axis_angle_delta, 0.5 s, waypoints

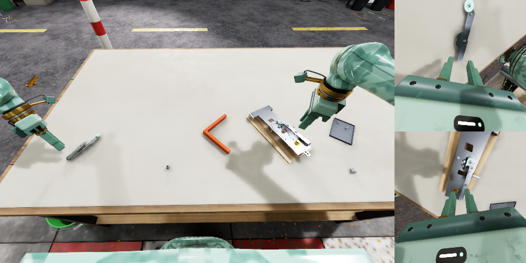R 492 -357 121, 0 0 -100, 87 -50 0, 21. L 452 474 53, -32 -42 -85, -53 -66 53, 32. Base. Camera 172 -1 525, 58 -1 -81, -1 -100 0

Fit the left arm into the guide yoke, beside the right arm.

left position: -1.7 -1.8 -3.4; rotation: 0.97 0.22 -0.06 0.5; gripper: 2.8
